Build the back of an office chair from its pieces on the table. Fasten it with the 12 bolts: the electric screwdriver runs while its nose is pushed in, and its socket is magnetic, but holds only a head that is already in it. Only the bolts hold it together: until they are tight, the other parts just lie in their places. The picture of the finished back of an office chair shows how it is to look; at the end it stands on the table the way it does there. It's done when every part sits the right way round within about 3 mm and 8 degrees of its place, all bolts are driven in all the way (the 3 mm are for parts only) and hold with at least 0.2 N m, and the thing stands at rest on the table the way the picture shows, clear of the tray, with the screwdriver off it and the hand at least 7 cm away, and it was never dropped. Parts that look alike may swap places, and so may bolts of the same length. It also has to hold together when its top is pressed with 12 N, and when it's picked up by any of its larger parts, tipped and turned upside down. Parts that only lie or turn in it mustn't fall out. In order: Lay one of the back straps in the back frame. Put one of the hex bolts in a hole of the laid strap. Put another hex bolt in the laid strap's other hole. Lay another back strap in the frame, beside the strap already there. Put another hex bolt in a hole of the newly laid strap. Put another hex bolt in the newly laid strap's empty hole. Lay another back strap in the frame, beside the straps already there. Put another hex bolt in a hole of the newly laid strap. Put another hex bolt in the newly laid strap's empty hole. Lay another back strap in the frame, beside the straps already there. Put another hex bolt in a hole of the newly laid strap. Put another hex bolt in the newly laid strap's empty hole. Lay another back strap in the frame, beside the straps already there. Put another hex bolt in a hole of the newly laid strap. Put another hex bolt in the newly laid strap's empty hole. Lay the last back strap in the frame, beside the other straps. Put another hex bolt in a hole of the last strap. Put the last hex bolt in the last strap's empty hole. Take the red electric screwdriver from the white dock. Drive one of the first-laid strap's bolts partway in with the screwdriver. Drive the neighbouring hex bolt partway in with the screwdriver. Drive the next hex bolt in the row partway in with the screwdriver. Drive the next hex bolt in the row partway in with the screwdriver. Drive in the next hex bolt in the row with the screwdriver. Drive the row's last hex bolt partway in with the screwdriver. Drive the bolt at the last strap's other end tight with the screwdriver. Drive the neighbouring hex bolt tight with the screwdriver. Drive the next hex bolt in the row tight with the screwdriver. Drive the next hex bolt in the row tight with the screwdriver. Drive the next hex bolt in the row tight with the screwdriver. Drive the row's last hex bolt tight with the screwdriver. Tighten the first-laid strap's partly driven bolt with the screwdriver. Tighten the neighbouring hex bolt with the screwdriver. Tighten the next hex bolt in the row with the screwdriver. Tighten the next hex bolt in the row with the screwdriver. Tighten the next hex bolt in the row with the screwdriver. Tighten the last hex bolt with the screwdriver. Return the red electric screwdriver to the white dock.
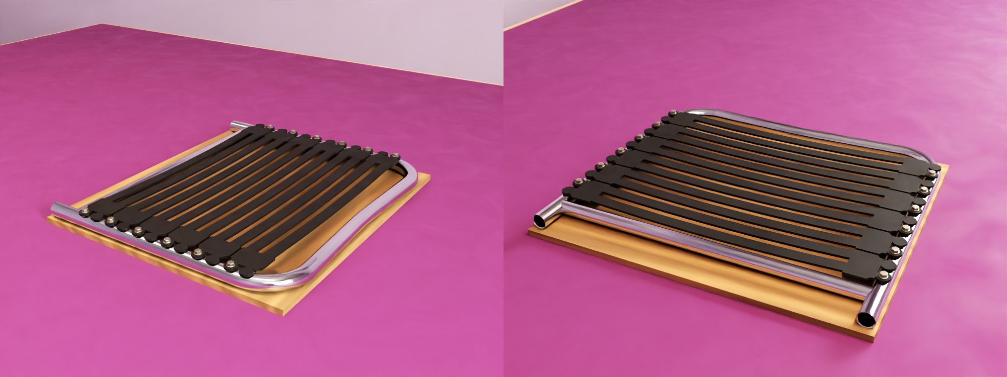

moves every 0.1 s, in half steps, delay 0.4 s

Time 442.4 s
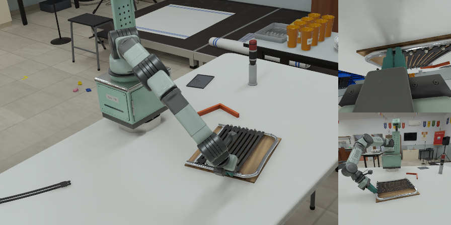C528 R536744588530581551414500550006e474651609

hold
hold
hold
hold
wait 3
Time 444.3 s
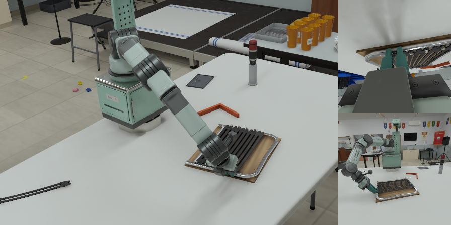C528 R536744588530581551414500550011e474651609

hold
hold
hold
hold
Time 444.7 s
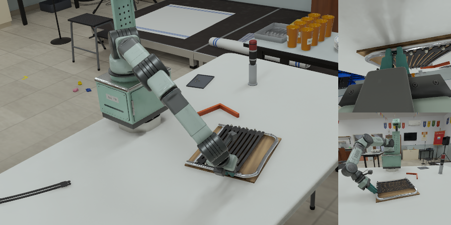C528 R536744588530581551414500550011e474651609

hold
hold
hold
hold
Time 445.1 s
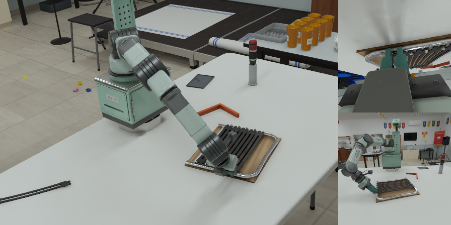C528 R536744588530581551414500550011e474651609

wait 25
R500496500
R500490502
R502484512498500502500
R507478525495500503500
R512476544491500505500
R517478563489500505500
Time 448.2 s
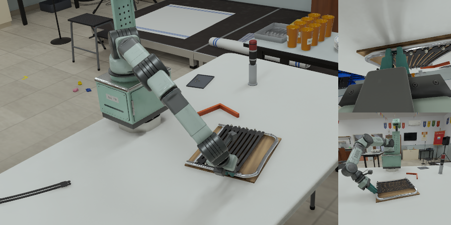C528 R536744588530581551414500550011e474650609

R519482579487498506500
R522484590485498508504
R523488596482498510500
R520492598484498510500
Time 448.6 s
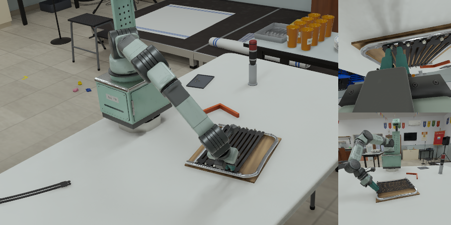C528 R538739595528583547414500551011e474638611

R520494600484498510500
R520494600485500508500
R516496599485500508500
R514496601485498508500
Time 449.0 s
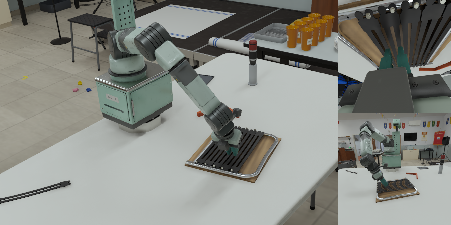C528 R542736614523590538413501549015e482622619

R510500596484498510503
R508502600484498510500
R506502600483498508495
R504502600483500508500
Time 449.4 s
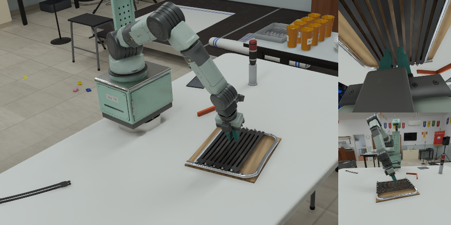C528 R546736633518594529413501549015e491613629

R502500601485500508500
R501500603484498510500
R498502599484498510500
R495502602485498508500
